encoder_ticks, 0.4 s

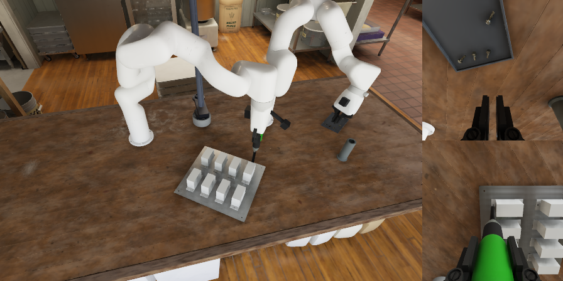R joints 39 20 21 94 -8 64 9, 382 154 982, 4 5 -100, 79 -61 0, 34. L joints -95 5 27 136 11 55 32, 232 653 848, 9 -30 -95, 95 30 -1, 8. Camera 989 -171 1624, -68 16 -71, 22 98 0
2492,2278,2284,3118,1953,2773,2156,34,963,2100,2361,3596,2177,2669,2413,8

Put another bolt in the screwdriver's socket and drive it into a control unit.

2492,2277,2284,3116,1953,2775,2156,0,952,2135,2334,3584,2192,2642,2460,9
